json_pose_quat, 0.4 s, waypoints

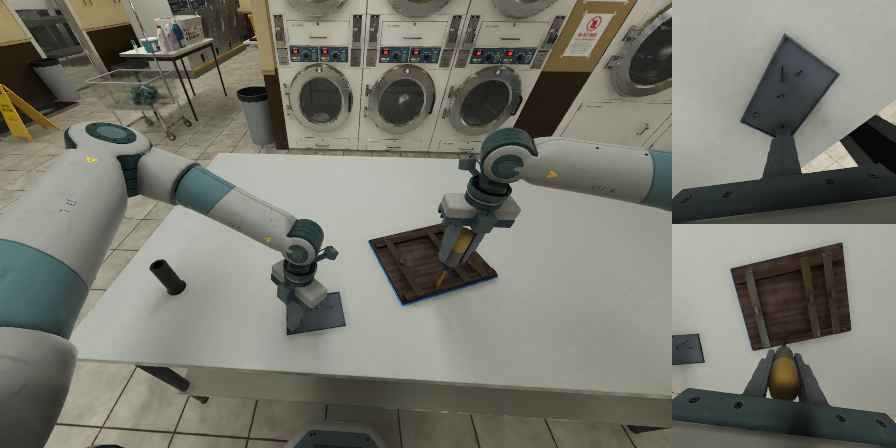R 514 -251 163, 1 0 -100, -1 -100 0, 35. L 396 123 18, -19 15 -97, -62 -78 0, 0. Base. Camera 137 4 619, 72 4 -70, 5 -100 0
{"right": {"position": [0.514, -0.251, 0.163], "rotation": [0.000, 1.000, -0.004, 0.003], "gripper": 0.035}, "left": {"position": [0.396, 0.123, 0.018], "rotation": [0.041, -0.937, 0.327, 0.117], "gripper": 0.000}, "base": [0.000, 0.000, 0.000]}

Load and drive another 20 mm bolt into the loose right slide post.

{"right": {"position": [0.514, -0.252, 0.160], "rotation": [-0.001, 1.000, -0.003, 0.002], "gripper": 0.025}, "left": {"position": [0.395, 0.124, 0.034], "gripper": 0.020}}
